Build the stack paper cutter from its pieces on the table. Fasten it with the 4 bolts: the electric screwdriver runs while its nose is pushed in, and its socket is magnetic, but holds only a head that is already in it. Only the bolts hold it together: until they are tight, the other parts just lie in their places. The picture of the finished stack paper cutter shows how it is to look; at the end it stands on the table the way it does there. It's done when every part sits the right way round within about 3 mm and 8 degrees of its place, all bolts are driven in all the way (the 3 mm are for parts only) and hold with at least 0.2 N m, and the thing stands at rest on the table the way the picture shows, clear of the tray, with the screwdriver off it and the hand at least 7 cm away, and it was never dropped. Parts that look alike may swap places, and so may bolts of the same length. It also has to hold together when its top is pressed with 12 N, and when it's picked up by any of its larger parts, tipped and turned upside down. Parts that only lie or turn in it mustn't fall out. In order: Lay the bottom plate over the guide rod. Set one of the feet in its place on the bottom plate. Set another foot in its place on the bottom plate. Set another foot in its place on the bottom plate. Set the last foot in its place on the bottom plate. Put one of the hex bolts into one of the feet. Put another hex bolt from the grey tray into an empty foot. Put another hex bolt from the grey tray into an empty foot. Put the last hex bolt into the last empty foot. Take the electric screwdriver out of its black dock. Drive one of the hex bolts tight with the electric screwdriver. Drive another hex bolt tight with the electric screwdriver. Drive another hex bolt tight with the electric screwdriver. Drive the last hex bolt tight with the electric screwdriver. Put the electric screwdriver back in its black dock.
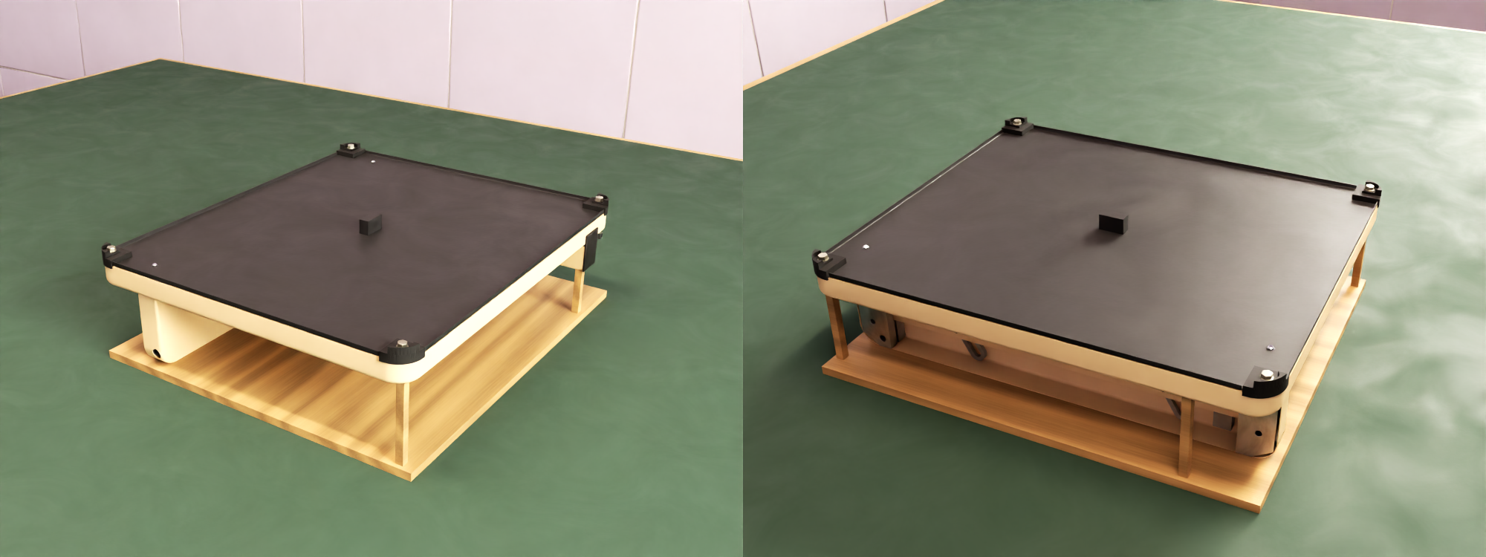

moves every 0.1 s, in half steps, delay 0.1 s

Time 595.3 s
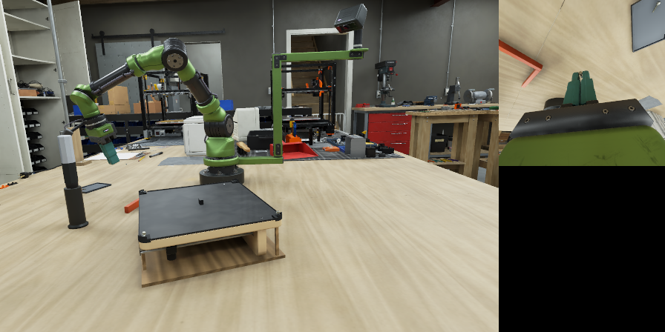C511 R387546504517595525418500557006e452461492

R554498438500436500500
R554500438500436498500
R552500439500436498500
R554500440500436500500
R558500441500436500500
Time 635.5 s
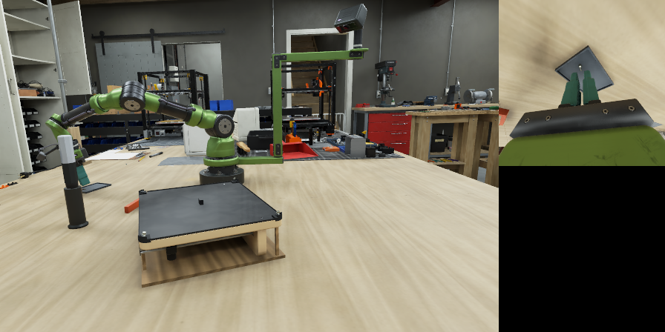C511 R347569527519597515436501577011e409493501

hold
hold
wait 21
R500502500502500500500
R500504498502500498500
R500506498503502497500
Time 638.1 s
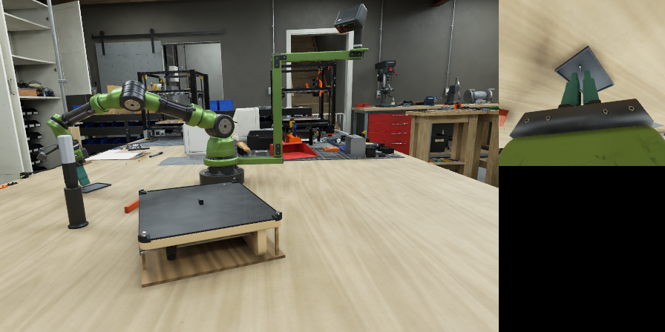C511 R347569527519597516436500577011e409493501

R498510498503504495500
R498510498503502495500
R500510500503502495500
R498508498503502497500
R498508498503502497500
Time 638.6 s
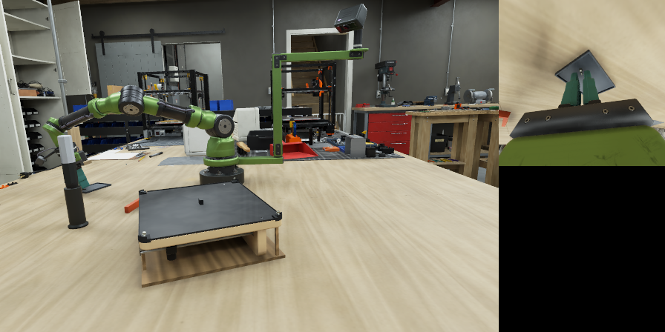C511 R347572526523596518438501578011e407497501

R498506498
R500506498
R500504498
R502506500
R500506500
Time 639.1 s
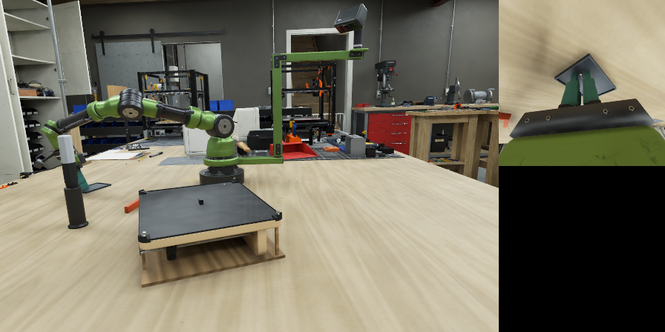C511 R346573526524595519438500579011e407498501

R500508500
R500500500
hold
hold
hold
hold
hold
R500500500500500500489
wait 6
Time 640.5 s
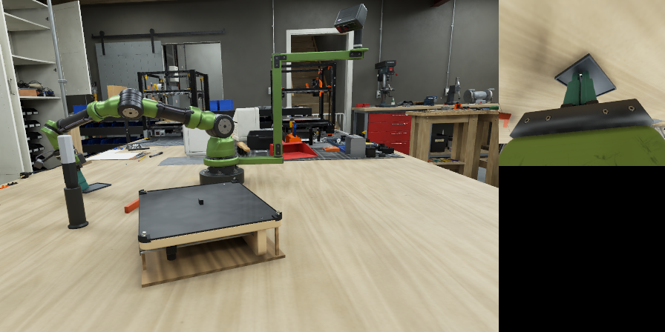C511 R346573526524595519438500579006e406498501

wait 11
R500496500
R502488500
R504474499500498500500
R509462494500490498500
R517456486500474498500
R527458475500454500500
